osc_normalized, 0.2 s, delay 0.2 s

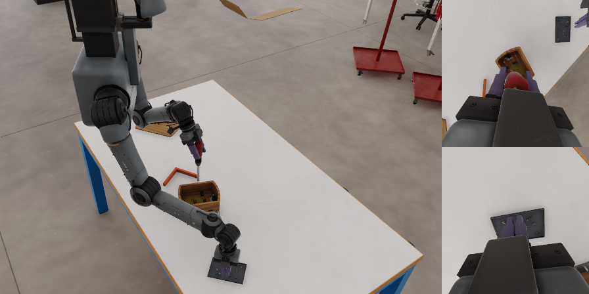R 453 -510 822, -2 -8 -100, -96 28 0, 8. L 357 -85 1081, 36 -22 -91, -50 -86 1, 40. Base. Camera 341 -1472 2277, 6 76 -64, 100 -6 3

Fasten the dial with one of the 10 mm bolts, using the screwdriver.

[-0.018, 0.029, -0.007, -0.003, 0.015, -0.254, 0.81, 0.000, 0.000, 0.000, 0.000, 0.000, 0.000, 0.99, 0.000, 0.000, 0.000]
